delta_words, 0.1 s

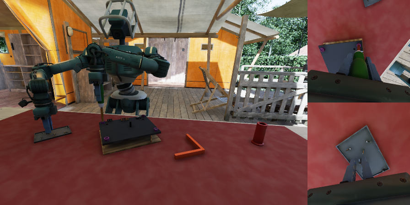R -496 334 611, 1 100 -1, -32 1 95, 16. L -254 183 656, 1 100 -1, -6 1 100, 34. Base. Camera 370, 1 30 95, 100 -2 0

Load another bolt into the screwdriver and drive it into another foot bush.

R right 2 down 6 tipaway 0 close 5 L down 5 tipaway 0 close 34 B500500500
